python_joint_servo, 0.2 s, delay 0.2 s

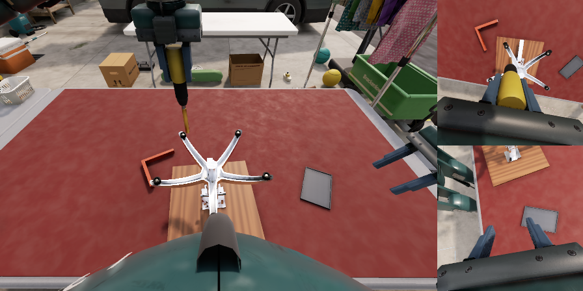R joints 31 93 -41 101 -53 75 -88, 355 -391 236, 0 58 -82, 100 -1 0, 60. L joints 109 22 -87 79 -74 103 59, 493 87 409, 0 0 -100, -1 -100 0, 34. Torso joints 436. Base. Head 0 47. Camera 109 0 603, 68 0 -73, 0 -100 0
right.servo_j([0.533, 1.630, -0.720, 1.770, -0.930, 1.316, -1.544])
right.gripper.move(0.060)
left.servo_j([1.898, 0.386, -1.520, 1.382, -1.299, 1.794, 1.025])
left.gripper.move(0.034)
torso.move(0.436)
base.move(0.000, 0.000, 0.000)
head.move(0.001, 0.821)

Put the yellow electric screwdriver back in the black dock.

right.servo_j([0.532, 1.631, -0.721, 1.771, -0.931, 1.314, -1.545])
left.servo_j([1.925, 0.693, -1.554, 1.635, -1.274, 1.797, 0.969])
left.gripper.move(0.000)
torso.move(0.437)
